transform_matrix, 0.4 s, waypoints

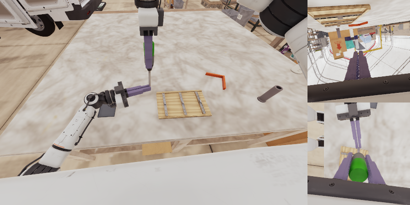R 506 -25 295, 0 2 -100, 100 -1 0, 37. L 503 -17 145, 26 -96 -6, 96 26 0, 3. Base. Camera 142 -8 538, 56 -6 -82, -11 -99 0
right matrix: 0.015 1.000 -0.001 0.506 1.000 -0.015 0.020 -0.025 0.020 -0.001 -1.000 0.295; gripper: 0.037
left matrix: -0.012 0.964 0.264 0.503 0.061 0.264 -0.962 -0.017 -0.998 0.005 -0.062 0.145; gripper: 0.003
base: 0.000 0.000 0.000

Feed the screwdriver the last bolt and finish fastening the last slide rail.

right matrix: 0.015 1.000 0.002 0.507 1.000 -0.015 0.023 -0.025 0.023 0.001 -1.000 0.295; gripper: 0.027
left matrix: -0.009 0.964 0.265 0.504 0.058 0.265 -0.962 -0.016 -0.998 0.007 -0.059 0.145; gripper: 0.018
